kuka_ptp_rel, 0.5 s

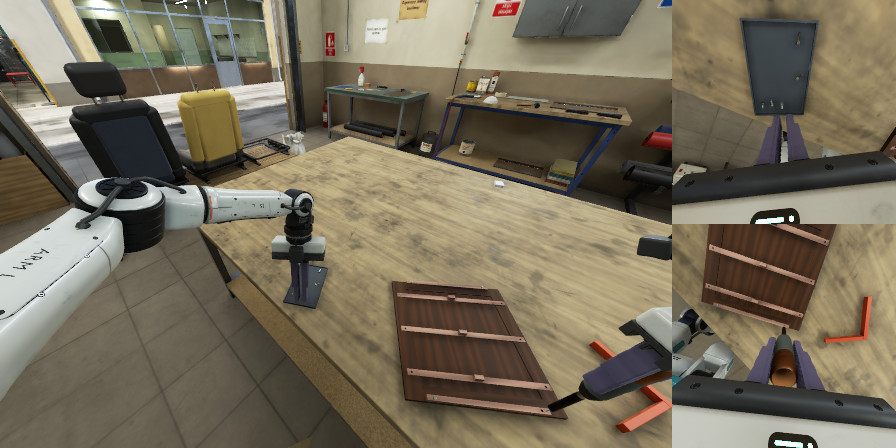R joints 101 82 -95 125 -85 94 29, 344 -355 953, 0 1 -100, 25 -97 0, 30. L joints 87 24 -112 62 -67 82 42, 487 181 801, -34 -5 -94, 15 -99 0, 10. Torso joints 355. Base. Camera 154 17 1336, 77 15 -62, 20 -98 0

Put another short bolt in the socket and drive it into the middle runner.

R: PTP_REL {A1 -0.86, A2 -0.10, A3 -0.42, A4 -0.22, A5 -0.84, A6 -0.97, A7 -0.19}
R: GRIP(0.3)
L: PTP_REL {A1 0.02, A2 0.03, A3 0.00, A4 0.06, A5 -0.01, A6 -0.01, A7 0.03}
L: GRIP(9.8)
